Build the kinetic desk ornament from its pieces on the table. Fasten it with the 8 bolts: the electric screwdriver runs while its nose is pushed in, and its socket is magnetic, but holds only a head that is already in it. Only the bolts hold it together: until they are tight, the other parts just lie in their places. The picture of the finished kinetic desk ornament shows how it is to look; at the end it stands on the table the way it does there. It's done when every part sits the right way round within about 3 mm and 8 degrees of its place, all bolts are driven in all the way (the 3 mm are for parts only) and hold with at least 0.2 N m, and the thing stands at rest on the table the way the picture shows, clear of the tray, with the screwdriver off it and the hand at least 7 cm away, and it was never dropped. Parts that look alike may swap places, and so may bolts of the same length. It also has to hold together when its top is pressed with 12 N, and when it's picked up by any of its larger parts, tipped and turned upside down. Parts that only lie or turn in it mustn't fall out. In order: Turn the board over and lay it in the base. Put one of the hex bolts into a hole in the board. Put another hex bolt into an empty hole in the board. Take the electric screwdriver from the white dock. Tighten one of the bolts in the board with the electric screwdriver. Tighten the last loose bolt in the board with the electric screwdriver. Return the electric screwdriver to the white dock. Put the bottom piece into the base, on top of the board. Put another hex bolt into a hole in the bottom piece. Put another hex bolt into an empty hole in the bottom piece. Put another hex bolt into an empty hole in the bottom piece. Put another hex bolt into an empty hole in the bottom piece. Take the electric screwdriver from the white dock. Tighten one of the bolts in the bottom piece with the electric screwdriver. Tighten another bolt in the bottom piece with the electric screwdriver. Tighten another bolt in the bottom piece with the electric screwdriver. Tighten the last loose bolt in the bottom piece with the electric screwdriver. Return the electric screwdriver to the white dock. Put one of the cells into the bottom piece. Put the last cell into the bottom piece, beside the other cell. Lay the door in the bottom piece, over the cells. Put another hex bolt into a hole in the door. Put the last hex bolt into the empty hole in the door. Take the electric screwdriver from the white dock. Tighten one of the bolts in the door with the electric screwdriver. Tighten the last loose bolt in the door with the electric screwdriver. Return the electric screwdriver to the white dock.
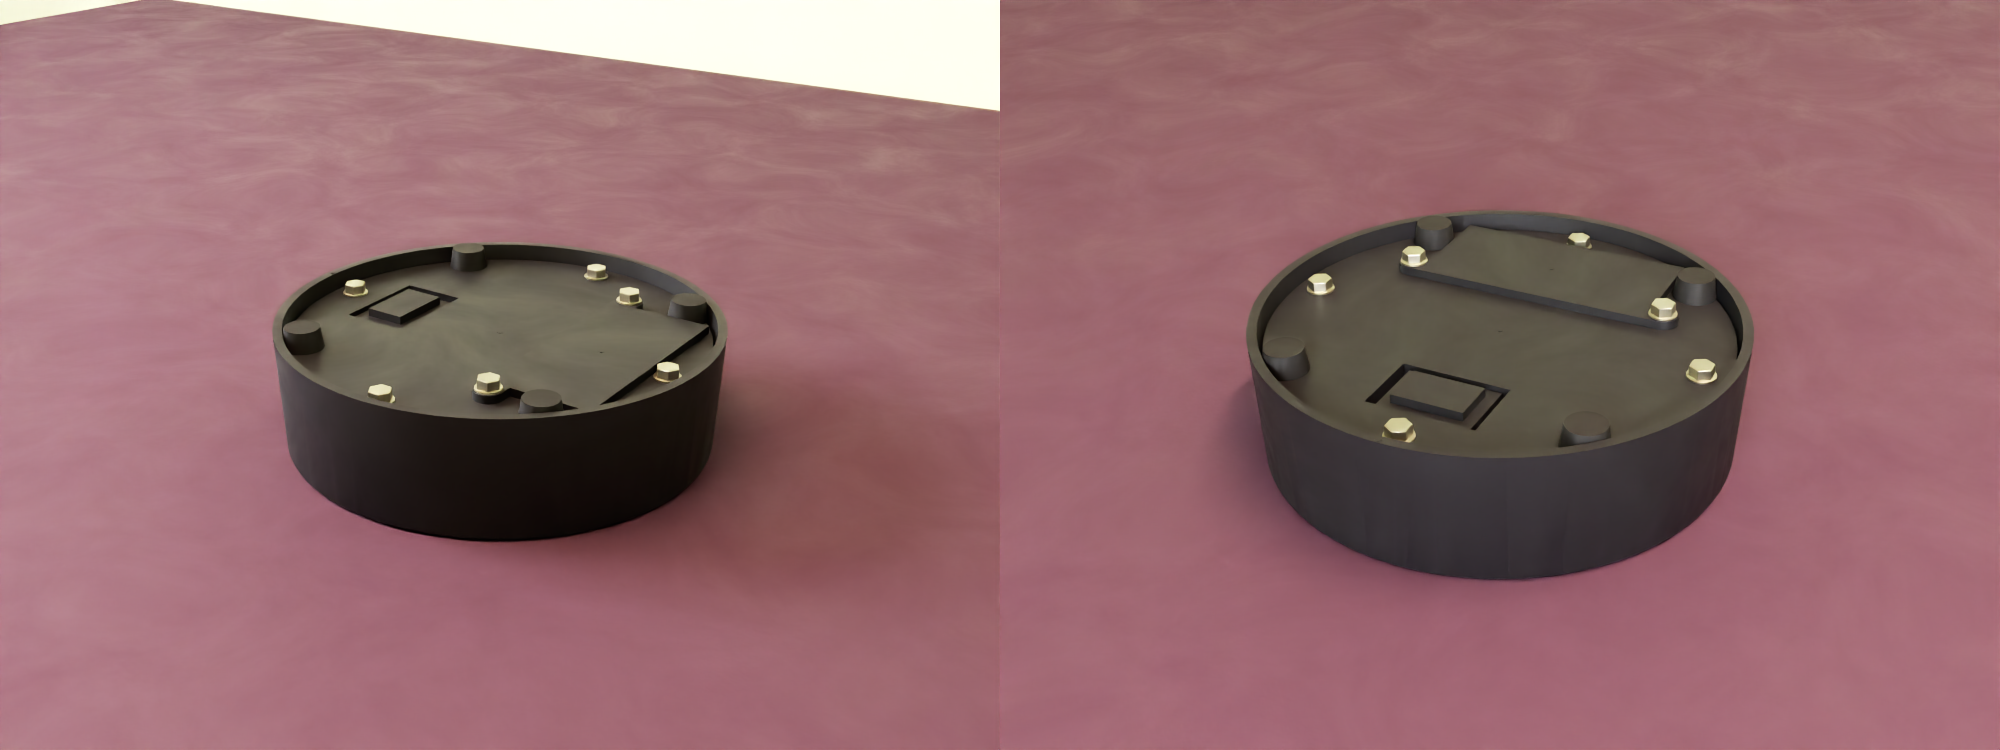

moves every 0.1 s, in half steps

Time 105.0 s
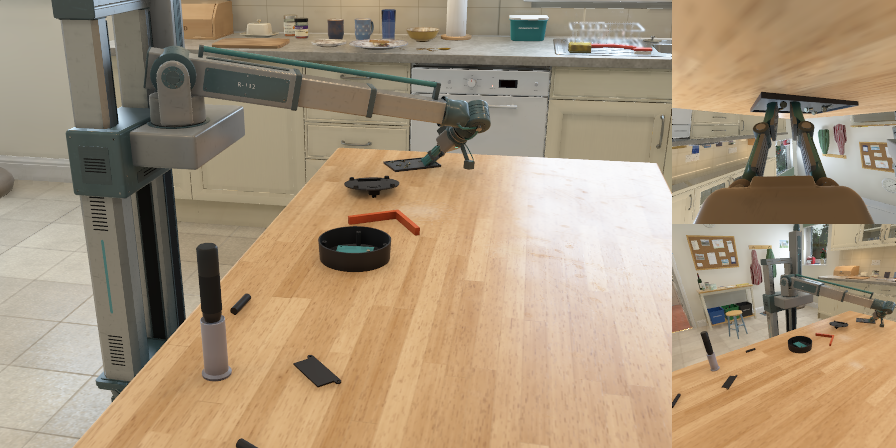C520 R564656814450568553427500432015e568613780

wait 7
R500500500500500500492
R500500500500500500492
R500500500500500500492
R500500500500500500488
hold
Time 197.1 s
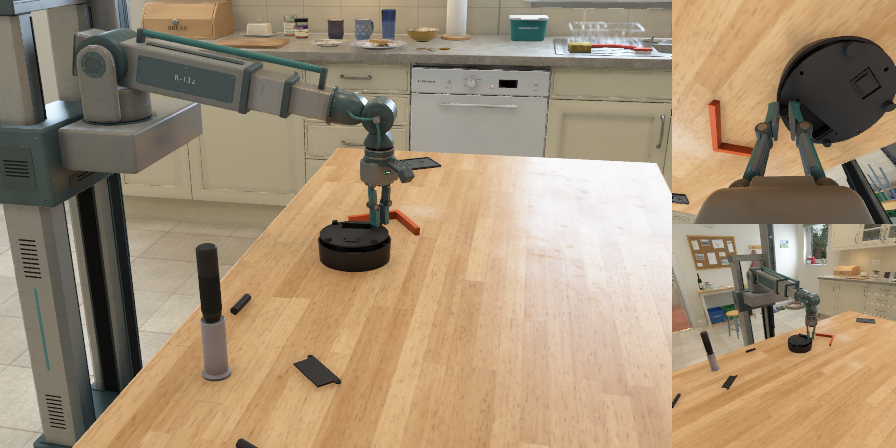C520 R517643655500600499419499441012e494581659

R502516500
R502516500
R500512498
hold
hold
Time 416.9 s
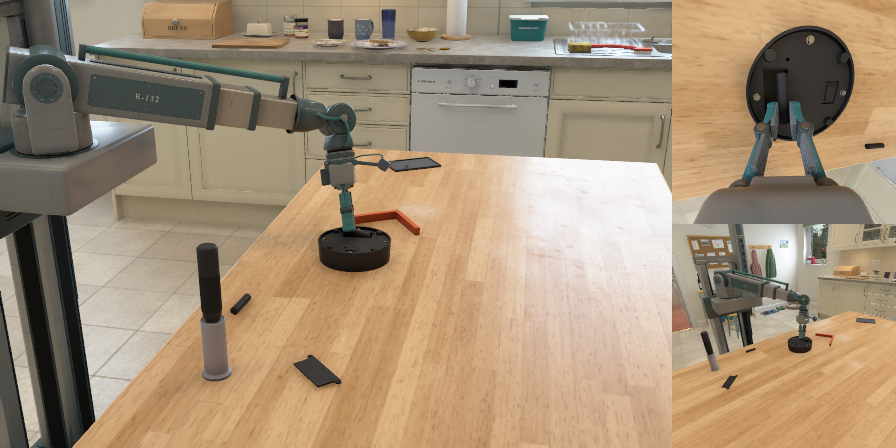C520 R501646654511595471491472404014e472587661

R504516501
R504510501
R504508501
hold
R502506500
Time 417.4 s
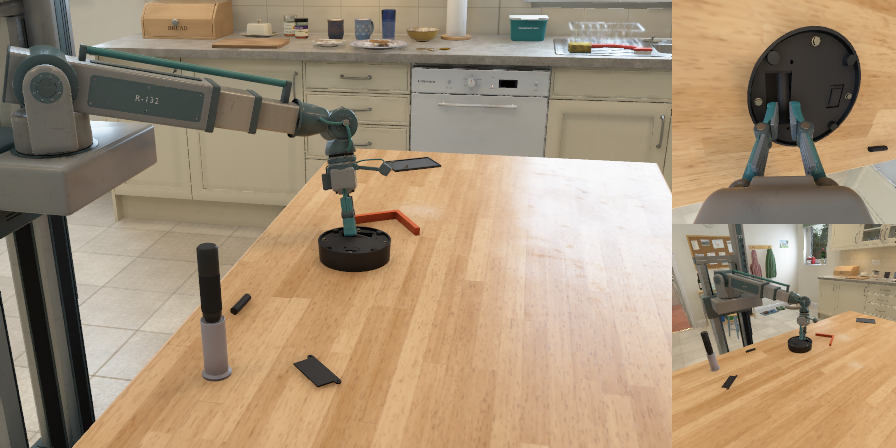C520 R501649654511595471491472404014e473589662

hold
hold
hold
hold
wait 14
R502502500500500500514
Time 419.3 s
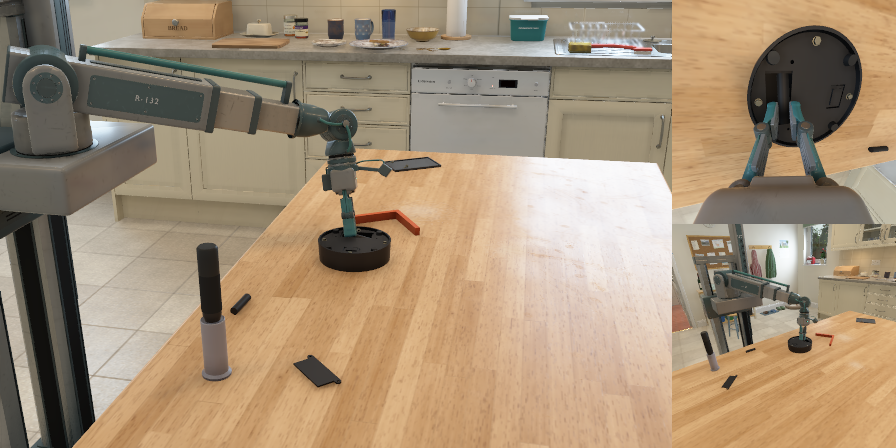C520 R501649654511595471491472404014e473589662

R502502500500500500504
hold
hold
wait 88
R500498500
R500482500
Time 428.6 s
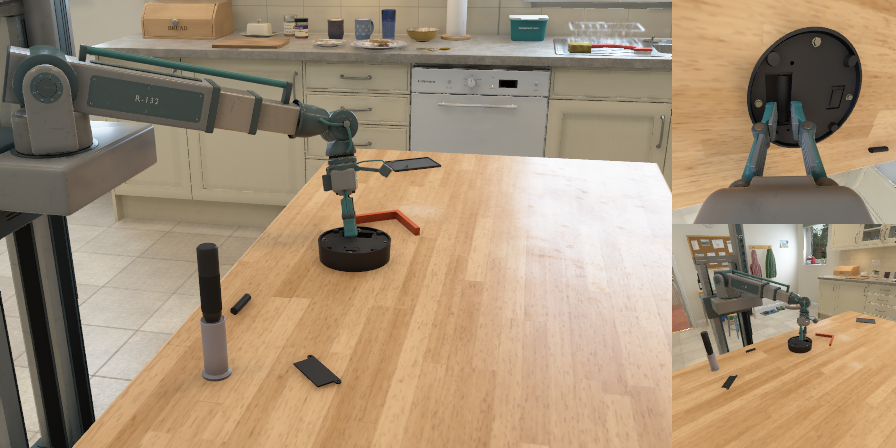C520 R502649654511595471491472404018e473589662

R500464500
R500440500
R500426500
R500428502
R500438502
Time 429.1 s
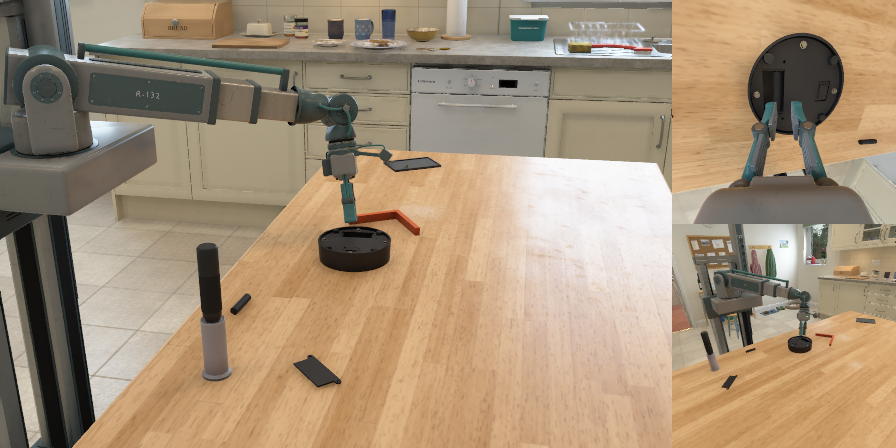C520 R502639654511595471491472404018e473581661

R500460502
hold
hold
hold
hold
hold
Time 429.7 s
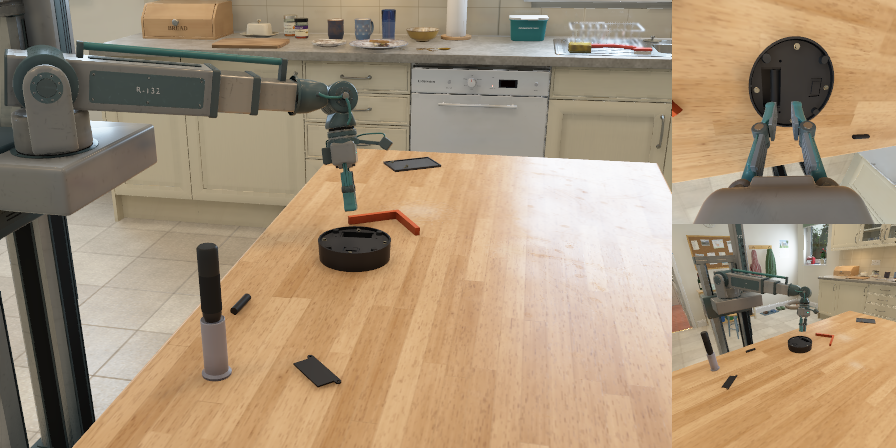C520 R502634654511595471491472404018e473576662

hold
B500502500
B500508500
R500500500 B500518500
B500529500
B499539500
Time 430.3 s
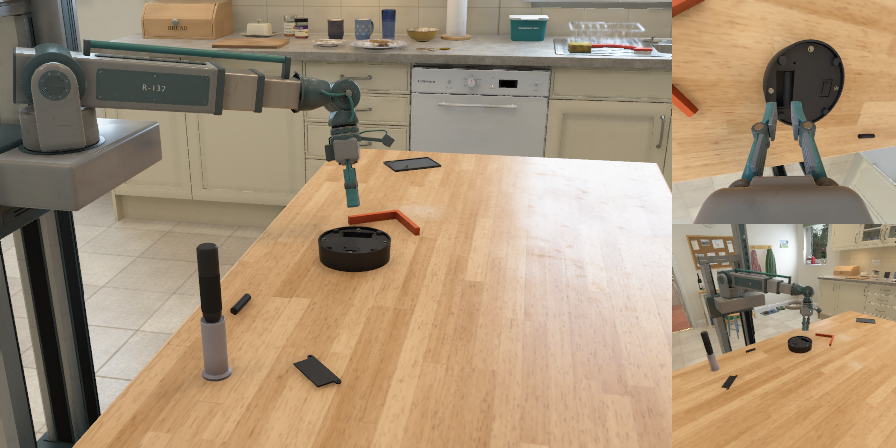C520 R504634662511595471491472404018e475576668

B499548500
B499555500
B499562500
B499567500
B499570500
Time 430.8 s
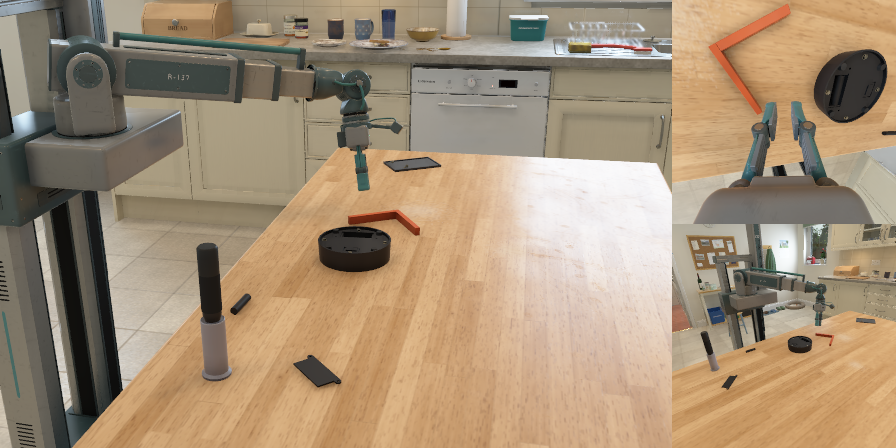C520 R511634692511595471491472404018e481576696

B499572500
B499573500
B498572500
B498569500
B499564499
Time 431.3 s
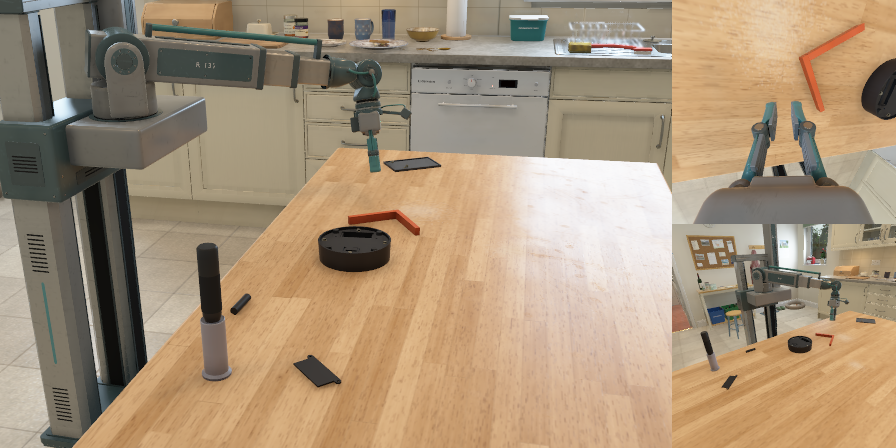C520 R519634728511595471491472404018e490576732

B500559499
B499552500
B499544500
B499535500
B500525500
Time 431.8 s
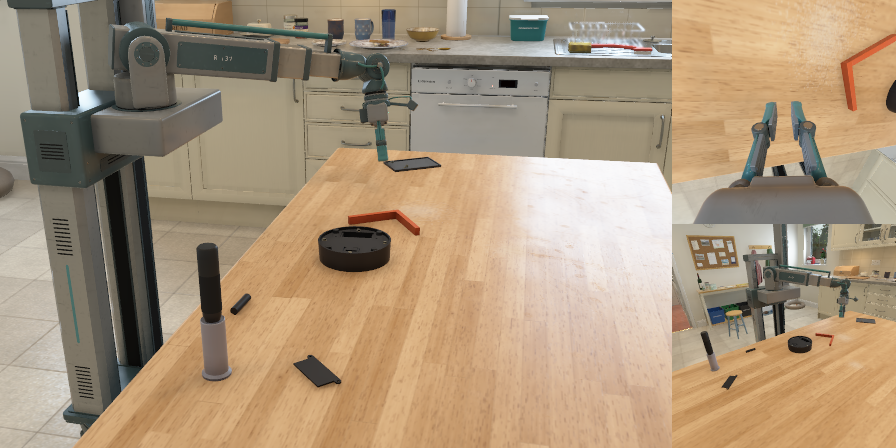C520 R525634750510595471491472404018e496576756

B500515500
hold
hold
hold
hold
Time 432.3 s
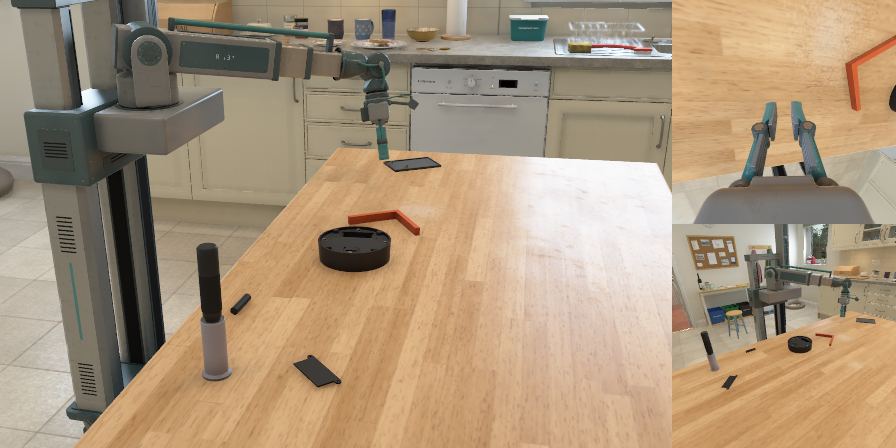C520 R526634752511595471491472404018e497576760

hold
hold
hold
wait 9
R497500486502504500500
R495500464504508497500
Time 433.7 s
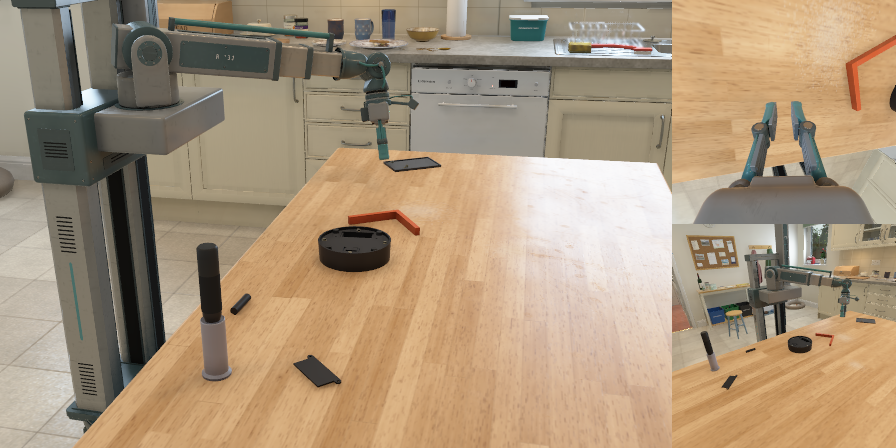C520 R526634752510595471490472404018e497576759

R489500431509518494504
R481498398513526492500
R475500372517532491500
R468502359519536490497
R463502352521540490500
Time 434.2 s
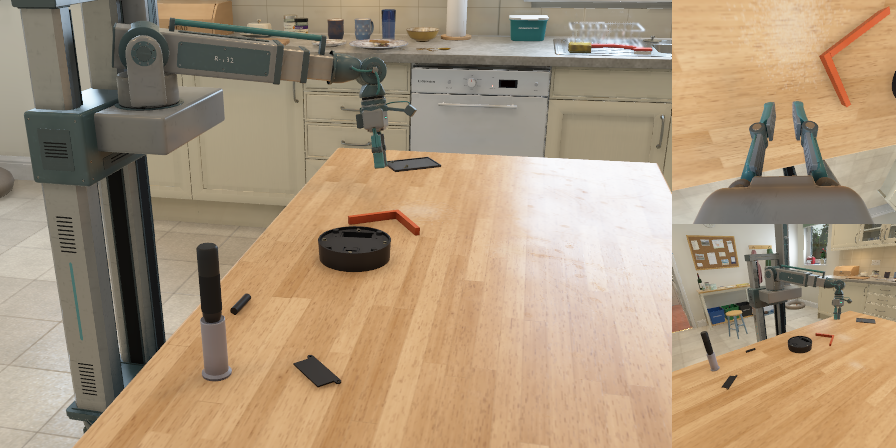C520 R522634731511597478472482406020e492575741

R458502349521542490500
R455500345521542492500
R455498345519542492500
R453498346519542494500
R452498348519542494500
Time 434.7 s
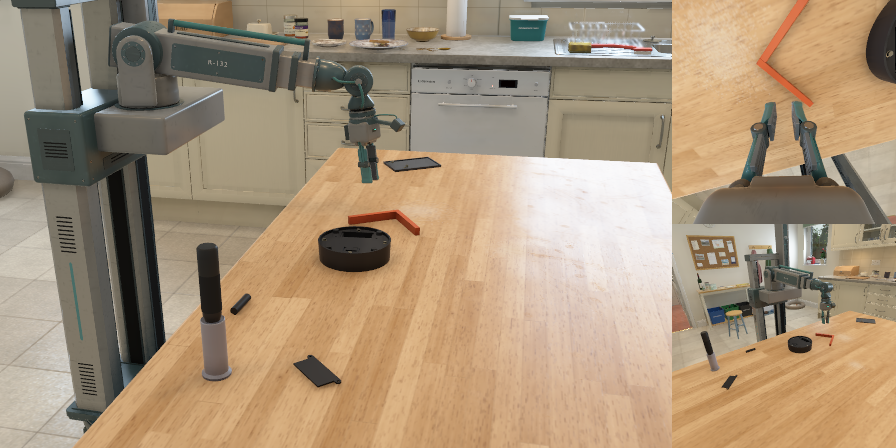C520 R514634703511599489447497415020e484574713

R448498349520542496505
R448498349520542496500
R446498349520542498503
R442498350520542498500
R438498353520542500500
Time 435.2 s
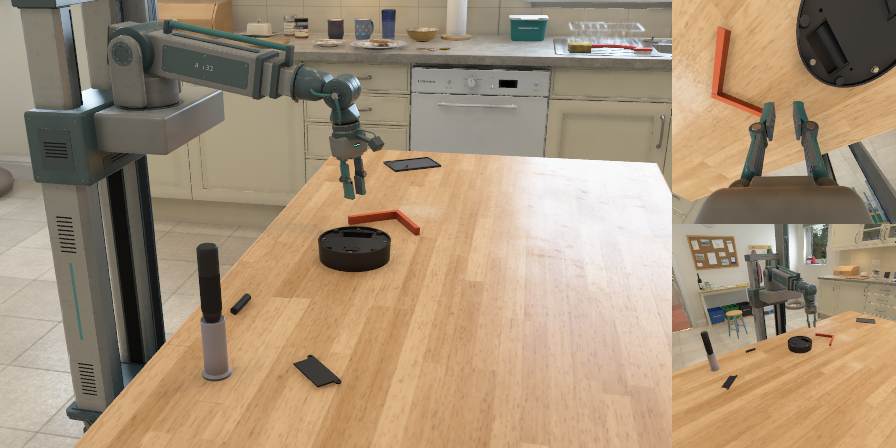C520 R504634674512599500426509433023e475574685

R433500354520544500500
R429500356521544502500
R427498355519544503500
R425498357519542505500
R425500359520542507505
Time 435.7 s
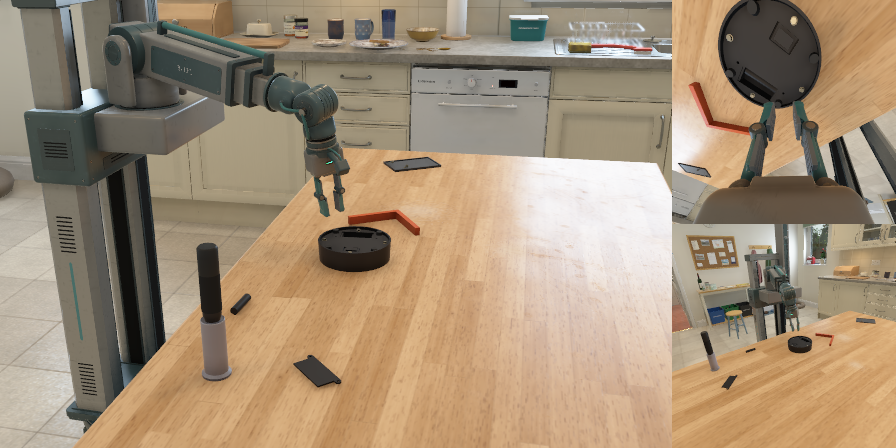C520 R490634647512599510410515458023e465574658

R424502361521542506500
R422502362522542508500
R420500362520542509496
R416500363520542509500
R414502365520540511500
